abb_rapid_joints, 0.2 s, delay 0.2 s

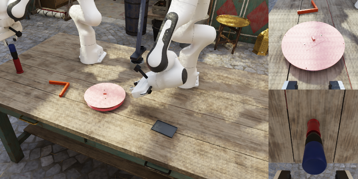R joints -15 -2 -29 138 -2 43 -132, 412 -695 986, 0 -1 -100, 100 1 0, 58. L joints -14 6 23 151 84 59 27, 434 164 911, -1 -88 -48, -100 1 0, 40. Camera 1332 540 1603, -74 -31 -59, -40 92 2
T_ROB_R: MoveAbsJ [-14.8,-2.3,-28.7,138.3,-1.8,43.5,-132.3], vmax, fine, tool0;
T_ROB_R: g_MoveTo 57.6;
T_ROB_L: MoveAbsJ [-14.2,6.3,22.7,151.2,84.1,58.8,26.6], vmax, fine, tool0;
T_ROB_L: g_MoveTo 40.0;

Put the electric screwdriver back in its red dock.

T_ROB_R: MoveAbsJ [-14.9,-3.8,-28.6,137.5,-2.6,45.8,-131.7], vmax, fine, tool0;
